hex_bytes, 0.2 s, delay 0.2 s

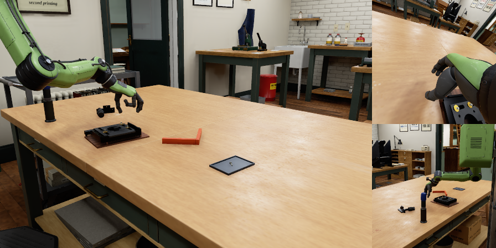R -240 317 1268, 2 97 23, 99 -5 13, 56, tips 15 11 124, 23 82 126, 6 82 125, -10 40 66. Base. Camera 389, 0 29 96, 100 1 0

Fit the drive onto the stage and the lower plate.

9466EB89382E97C7377638008008008017F17FE8008008008008077ED800800800
